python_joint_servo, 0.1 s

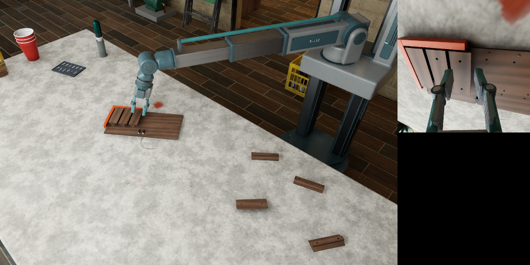R joints 30 89 207 207 0 -73 -68, 857 -472 46, 23 -14 -96, -58 77 -25, 35. Torso joints 555. Base. Camera 1471 478 936, -53 -51 -68, -69 72 0
arm.servo_j([0.530, 1.548, 0.207, 0.207, -0.001, -1.272, -1.191])
arm.gripper.move(0.035)
torso.move(0.555)
base.move(0.000, 0.000, 0.000)

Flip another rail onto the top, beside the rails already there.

arm.servo_j([0.480, 1.561, 0.180, 0.180, -0.047, -1.232, -1.275])
arm.gripper.move(0.026)
base.move(0.000, 0.000, -0.001)
